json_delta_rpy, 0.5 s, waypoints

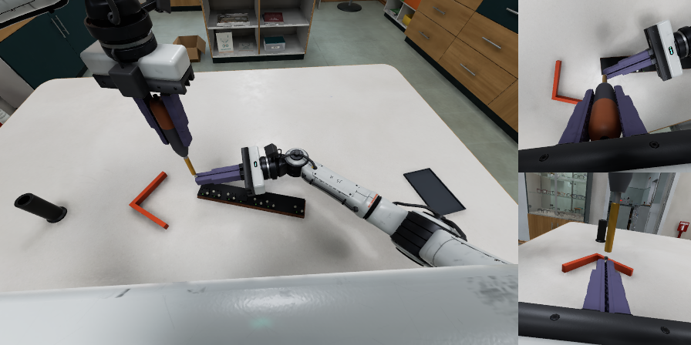R 427 138 81, -8 99 -10, 100 8 0, 2. L 428 149 238, 0 0 -100, -18 -98 0, 32. Base. Camera 141 -4 527, 56 -3 -83, -5 -100 0

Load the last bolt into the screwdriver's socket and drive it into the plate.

{"right": {"position": {"x": -0.1, "y": -0.1, "z": 0.1}, "grip": 0.00}, "left": {"position": {"x": -1.1, "y": -1.8, "z": -6.2}, "rotation": {"roll": 0.1, "pitch": -0.1, "yaw": -0.9}, "grip": 0.17}, "base": {"forward": 0.0, "left": -0.1, "turn_left": 0.0}}
